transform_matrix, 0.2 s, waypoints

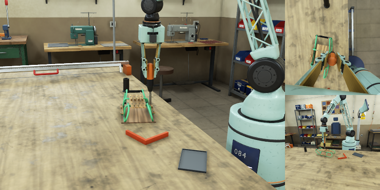R 176 -544 205, -5 -7 -100, -83 56 0, 33. Base. Camera 1208 527 547, -64 -70 -30, -74 67 1
matrix: -0.555 -0.830 -0.050 0.176 -0.828 0.557 -0.067 -0.544 0.084 0.004 -0.996 0.205; gripper: 0.033
base: 0.000 0.000 0.000

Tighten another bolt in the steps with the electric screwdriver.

matrix: -0.557 -0.830 -0.033 0.169 -0.829 0.558 -0.040 -0.554 0.052 0.005 -0.999 0.203; gripper: 0.000
